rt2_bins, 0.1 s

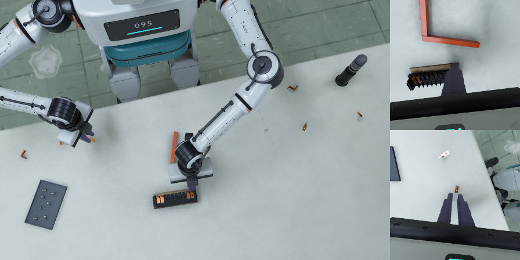R 326 -261 69, 0 0 -100, -82 58 0, 14. L 562 42 36, 21 -2 -98, 4 100 -1, 0. Base. Camera 727 7 1278, -27 7 -96, 22 97 1

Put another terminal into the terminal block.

0 128 128 128 128 128 128 227 127 128 129 128 128 128 255 128 128 128
